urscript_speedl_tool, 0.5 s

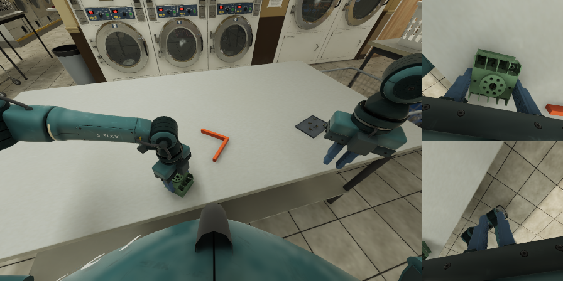R 303 318 237, 0 100 1, 88 0 -48, 17. L -107 465 272, 1 100 0, 49 0 87, 65. Base. Head 1 46. Camera 499, 0 72 69, 100 0 0

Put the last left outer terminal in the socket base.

speedl(in_tool([0.000, 0.000, 0.000, 0.00, 0.00, 0.00]), a=5) # right
rq_move(216) # right
speedl(in_tool([0.000, 0.000, 0.012, 0.00, 0.00, 0.00]), a=5) # left
rq_move(118) # left
set_base([0.000, 0.000, 0.000])
set_head([0.00, 0.00])
